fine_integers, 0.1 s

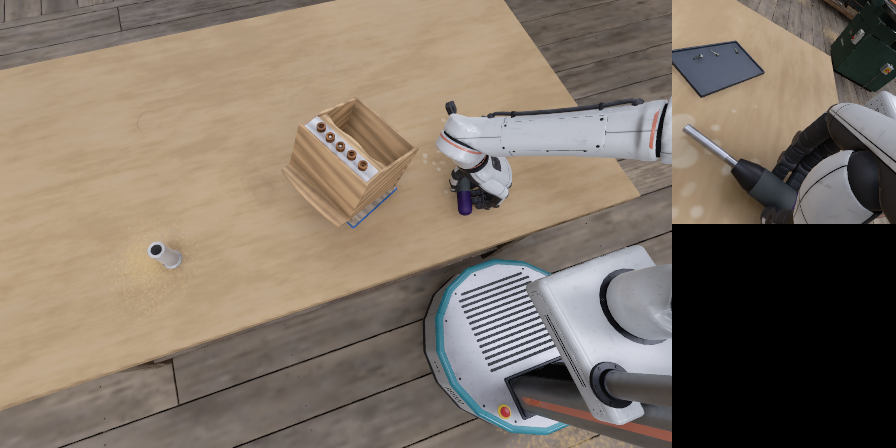R 469 224 32, 6 7 -100, -30 -95 -8, 29, tips 22 39 176, 30 90 178, 6 89 178, -18 87 172, -39 88 155. Base. Camera 198 706 838, 32 -14 -94, -32 -95 3
46873,22411,3162,-30320,4611,-695,2935,2190,3892,17628,3039,9017,17828,556,8896,17768,-1779,8703,17249,-3891,8795,15515,0,0,0

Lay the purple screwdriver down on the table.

46841,22368,2539,-30298,4648,-723,1461,2100,6542,16834,2915,7502,17383,580,8314,17541,-1733,8266,17107,-3863,8809,15517,-1,-2,0
